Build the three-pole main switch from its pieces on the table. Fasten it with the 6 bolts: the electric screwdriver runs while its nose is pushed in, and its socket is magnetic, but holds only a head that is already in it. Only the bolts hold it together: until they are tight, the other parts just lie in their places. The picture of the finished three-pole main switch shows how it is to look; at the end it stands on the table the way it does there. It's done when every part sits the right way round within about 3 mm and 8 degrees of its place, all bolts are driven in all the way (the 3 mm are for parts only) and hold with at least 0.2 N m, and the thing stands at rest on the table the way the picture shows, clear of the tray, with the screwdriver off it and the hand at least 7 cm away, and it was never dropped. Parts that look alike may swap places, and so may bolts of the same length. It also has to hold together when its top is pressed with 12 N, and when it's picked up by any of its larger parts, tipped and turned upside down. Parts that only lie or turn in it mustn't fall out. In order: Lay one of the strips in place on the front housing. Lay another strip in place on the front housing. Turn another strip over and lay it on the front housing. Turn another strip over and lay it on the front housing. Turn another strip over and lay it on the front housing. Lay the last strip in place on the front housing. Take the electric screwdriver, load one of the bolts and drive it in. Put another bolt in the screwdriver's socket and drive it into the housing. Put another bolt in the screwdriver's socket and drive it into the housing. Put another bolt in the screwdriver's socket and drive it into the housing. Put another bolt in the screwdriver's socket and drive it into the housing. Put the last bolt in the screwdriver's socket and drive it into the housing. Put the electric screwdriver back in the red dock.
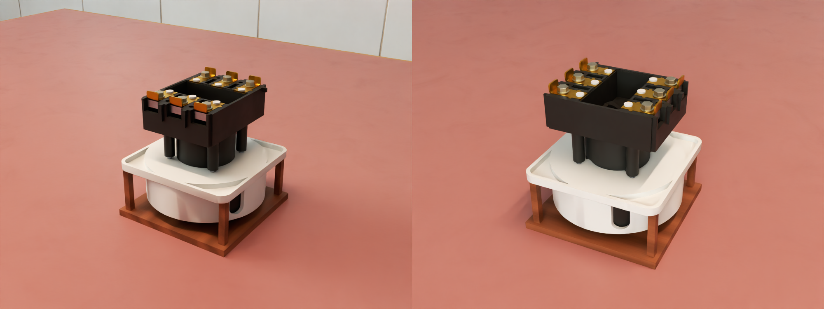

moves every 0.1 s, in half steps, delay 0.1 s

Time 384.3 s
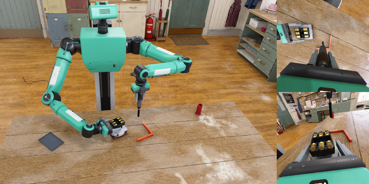C535 R477768529579526556558500419090e363739556 L517721538500600501591500541035e589679591

R440474461 L594502542500484500500
R432466455 L594500545500482500500
R432454455 L592500546501482499500
R429444452 L594502548501482499500
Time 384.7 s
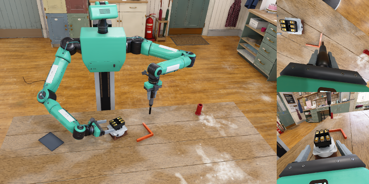C535 R465763520579526556558500418090e357734554 L537722547499600500586500552035e600679611

R433442457 L595502546500484500500
R442448465 L594500542499484499500
R455462475 L592500541499484499500
R470472482 L591502542501482499500
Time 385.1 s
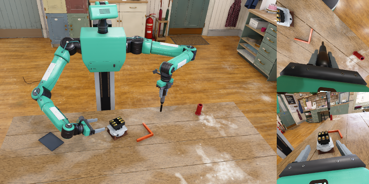C535 R452752512579526556558500419090e350727552 L558723556500600500579500562035e606677633

R482484490 L591502542501482499500
R491492497 L592502541500482500500
L595502540500484500500
L595502540500484500500
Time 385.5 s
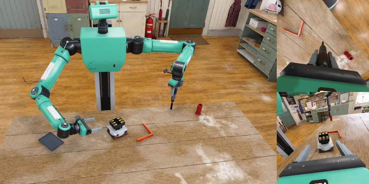C535 R449749509579526556558500419090e348725551 L578724565499600501570500571035e607674651

L594504539499482499500
L594504542500482497500
L592502543501484499500
L592500543500484500500e492496540
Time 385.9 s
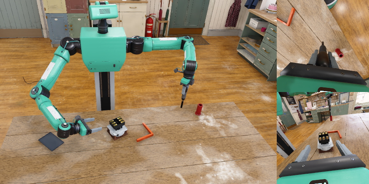C535 R449749509579526556558500419090e348725551 L598726573499600501561500580034e606671665

Re503496494 L592500543500482500500
L594500542500482500500e493498527
L594500542500484497500
R497500503 L586504541500484497500
